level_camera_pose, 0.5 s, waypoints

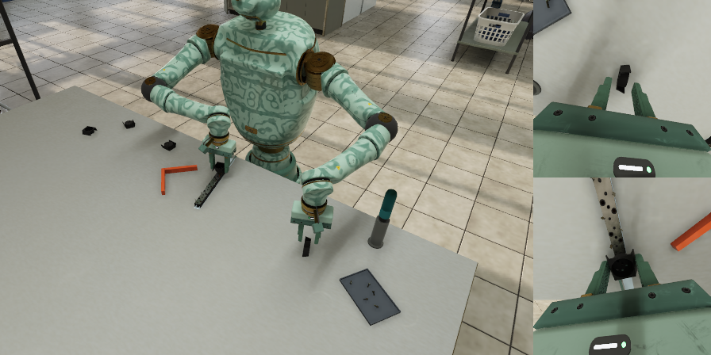R -151 825 1065, -4 100 2, -95 -4 32, 45. L 145 803 709, 0 100 0, -98 0 20, 36. Base. Camera 866, 2 63 77, 100 -3 0
R462706516496600502405496532045 L536701427500600500402500520036 B500500500

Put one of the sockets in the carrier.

R462707516496600502405496532035 L536701427500600500402500520037
